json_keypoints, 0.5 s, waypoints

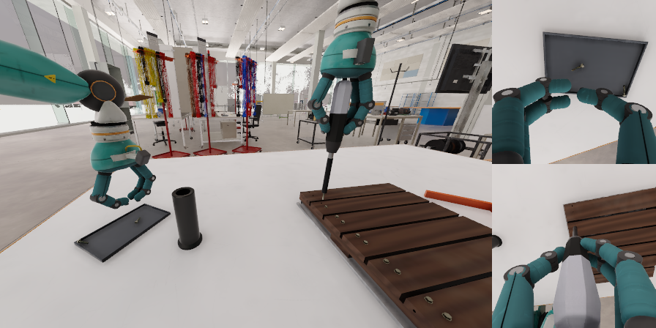R 517 -209 220, 3 0 -100, 0 -100 0, 18, tips 0 -18 144, 12 16 146, -12 19 146. L 544 235 47, 0 0 -100, -90 44 0, 7, tips 0 12 130, 12 -11 130, -12 -11 131. Base. Head -4 20. Camera 197 -7 260, 94 -7 -34, -8 -100 0
{"right": {"points": [513.9, -209.3, 340.0, 517.0, -189.8, 220.1, 516.9, -228.2, 220.0], "thumb": [0.0, -17.7, 144.5], "index": [11.5, 16.3, 145.9], "middle": [-11.5, 19.4, 145.6]}, "left": {"points": [544.1, 234.6, 167.3, 532.0, 240.7, 47.3, 555.9, 228.8, 47.3], "thumb": [0.0, 12.3, 129.5], "index": [11.5, -11.4, 130.5], "middle": [-11.5, -11.5, 130.8]}, "base": [0.0, 0.0, 0.000], "head": [-0.076, 0.348]}

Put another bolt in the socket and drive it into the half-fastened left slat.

{"right": {"points": [517.6, -209.4, 331.5, 520.7, -197.2, 211.5, 520.6, -221.1, 211.5], "thumb": [0.0, 9.3, 131.3], "index": [11.5, -5.6, 135.9], "middle": [-11.5, -4.4, 134.7]}, "left": {"points": [544.0, 234.7, 167.3, 532.0, 240.7, 47.4, 555.7, 228.9, 47.3], "thumb": [0.0, 12.7, 129.6], "index": [11.5, -11.7, 130.4], "middle": [-11.5, -11.8, 130.8]}, "base": [-0.2, 0.1, 0.000], "head": [-0.074, 0.348]}
